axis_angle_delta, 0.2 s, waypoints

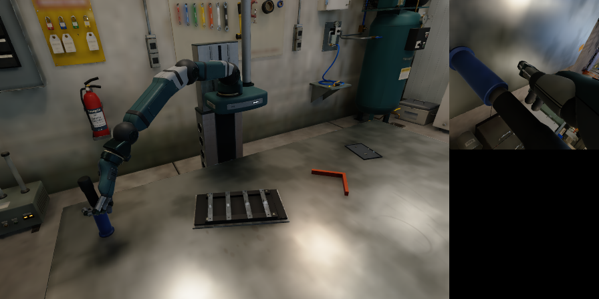R 516 -711 151, -11 -88 -45, 90 11 -43, 0, tips 65 96 80, 23 80 105, 5 84 111. Base. Camera 1212 -543 600, -81 35 -47, 42 91 -5

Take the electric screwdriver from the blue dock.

position: -2.1 -0.5 0.1; rotation: -0.67 -0.20 -0.72 0.3; thumb: 0.0 0.0 0.1; index: 0.0 0.0 0.0; middle: 0.0 0.0 0.0
base: 0.0 0.0 0.0
